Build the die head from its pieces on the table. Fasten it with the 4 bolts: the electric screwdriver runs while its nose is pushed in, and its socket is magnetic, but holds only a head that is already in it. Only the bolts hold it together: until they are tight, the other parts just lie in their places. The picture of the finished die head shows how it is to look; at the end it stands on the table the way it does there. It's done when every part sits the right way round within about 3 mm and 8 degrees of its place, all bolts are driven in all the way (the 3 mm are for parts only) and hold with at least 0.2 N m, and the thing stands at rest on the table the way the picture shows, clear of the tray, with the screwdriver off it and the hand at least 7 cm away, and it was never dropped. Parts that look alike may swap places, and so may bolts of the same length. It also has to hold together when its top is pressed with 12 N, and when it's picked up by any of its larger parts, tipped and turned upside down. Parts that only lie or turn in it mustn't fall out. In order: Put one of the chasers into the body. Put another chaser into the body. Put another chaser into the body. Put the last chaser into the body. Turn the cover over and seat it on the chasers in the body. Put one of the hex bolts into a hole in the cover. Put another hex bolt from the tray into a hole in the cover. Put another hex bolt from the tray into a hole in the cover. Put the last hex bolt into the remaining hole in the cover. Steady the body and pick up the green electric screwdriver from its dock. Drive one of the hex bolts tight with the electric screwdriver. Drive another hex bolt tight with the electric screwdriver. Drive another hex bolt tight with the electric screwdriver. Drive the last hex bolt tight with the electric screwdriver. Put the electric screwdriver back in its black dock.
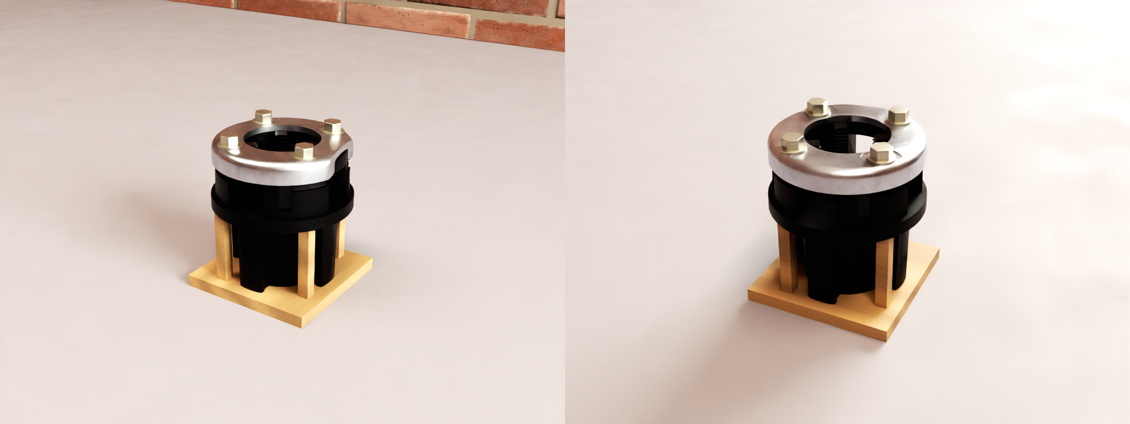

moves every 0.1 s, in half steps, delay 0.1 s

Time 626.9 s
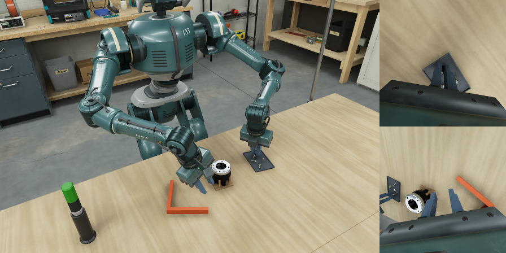C534 R508665407532594511437530429030e424608437 L558681465512597520586500450008e581621523

hold
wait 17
L500492500
L501478502
L498462497494506499500
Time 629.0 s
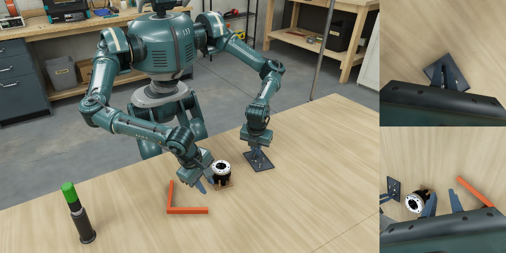C534 R508665407532594511437530429030e424608437 L558679466512597520586500450008e582620524

L487454487484522499500
L479454473473538498500
L472458461464552493500
L466462453459560486500
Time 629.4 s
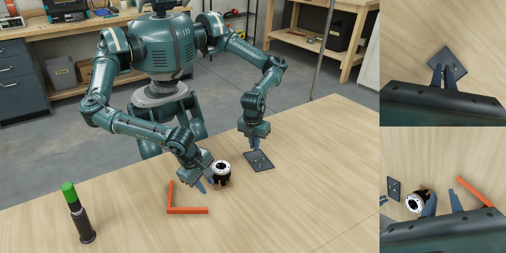C534 R508665407532594511437530429030e424608437 L555671462515599503575491435008e584617525

L464464450460560481500
L464462450459560476500
L463460453460560471500
L462462454462558464500
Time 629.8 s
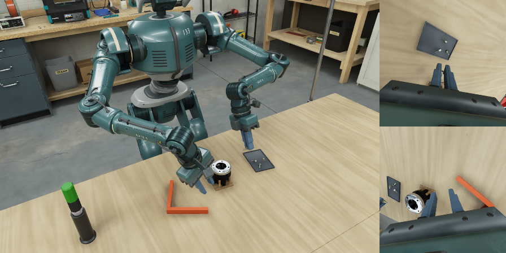C534 R508665407532594511437530429030e424608437 L547662451524589461531455416008e586614526

L462466454464554460500
L460470452463550455500
L458474452464546450500e485492474
L458476452466542446500
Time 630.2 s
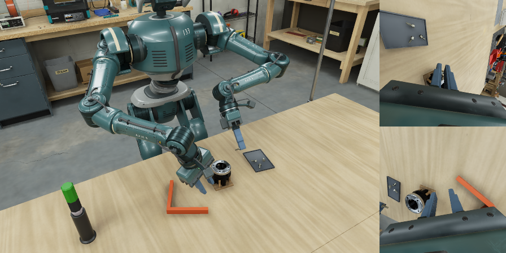C534 R508665407532594511437530429030e424608437 L538656441529566430483432429008e584613522

L456476453466538443500
L456480456465532439500
L454482454465528436500
L456486456465522436500
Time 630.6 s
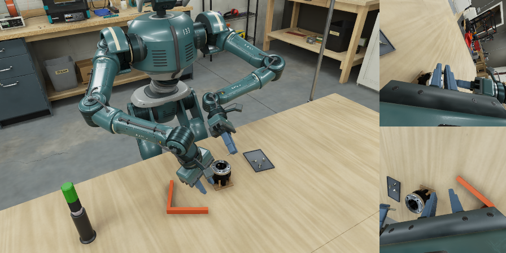C534 R508665407532594511437530429030e424608437 L529652431531532411438436455008e576613513

L457490457467516437500e442508449
L461502467474510447500
L476516478483504465500
L490530490492502483500
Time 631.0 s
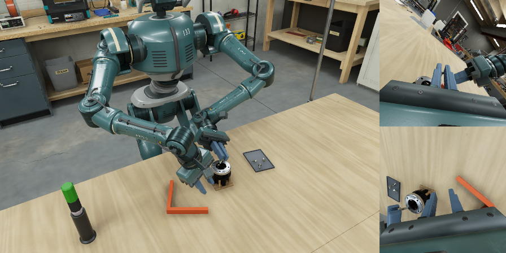C534 R508665407532594511437530429030e424608437 L522651424530504405415456471008e567615506

L496530495
L499520498499500498500
L500510500
hold
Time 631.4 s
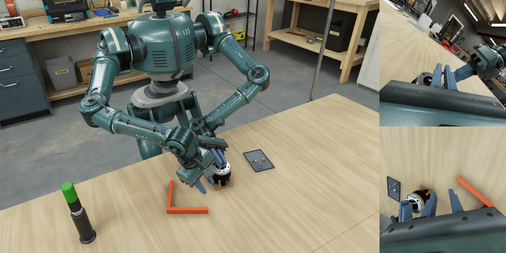C534 R508665407532594511437530429030e424608437 L521657423530500405413459473008e563619505

hold
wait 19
L500502500
hold
L500504500
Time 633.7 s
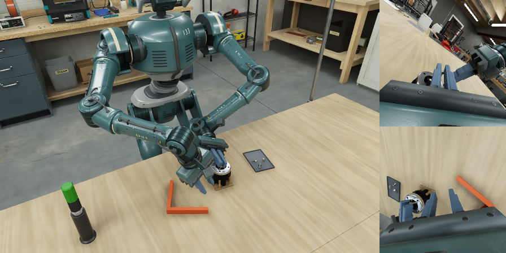C534 R508665407532594511437530429030e424608437 L522657423530500405413459473008e563619505

L500506500
L500506500
L503504500
hold
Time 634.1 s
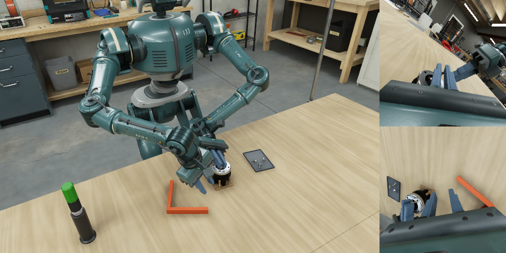C534 R508665407532594511437530429030e424608437 L522658423530500405413459473008e563620505

L503502500
L503504500
L503504500502500499500
L503502500502500496500
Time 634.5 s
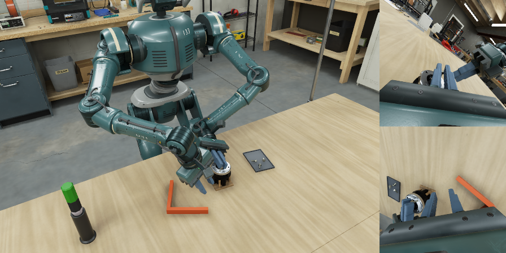C534 R508665407532594511437530429030e424608437 L522659423530500405413459473008e563620505

L500500500503500490500
L499500498505500484500
L497500500507500477500
L497500500508500474500
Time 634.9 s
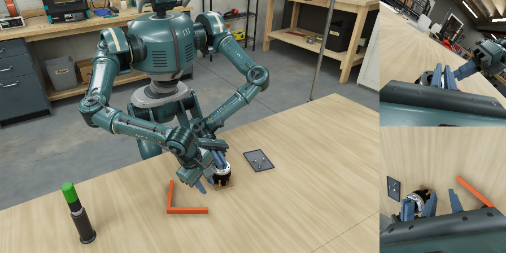C534 R508665407532594511437530429030e424608437 L522658423529500404409468472008e563619505

L497500500509498475500
L497502500507498479500e490486487
L497502500507500482500
L499502498505500484500
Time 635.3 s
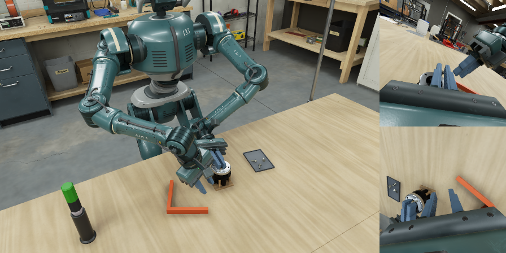C534 R508665407532594511437530429030e424608437 L521658423530500404405487471008e560616502

L499502498505500484500
L499502498505500484500
L499502498505500486500
L500502500504498492500
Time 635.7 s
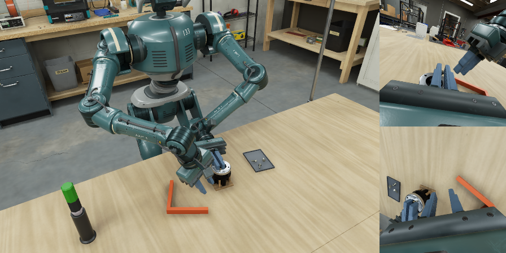C534 R508665407532594511437530429030e424608437 L520659422529500404404498471008e559615501

L501504502502498496500
L501506502
L501506502
L501506502
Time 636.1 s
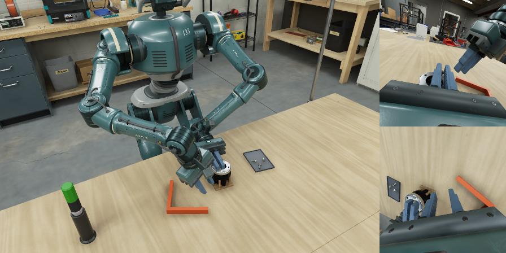C534 R508665407532594511437530429030e424608437 L520659422530500405405500470008e559615500

L501506502
hold
hold
hold
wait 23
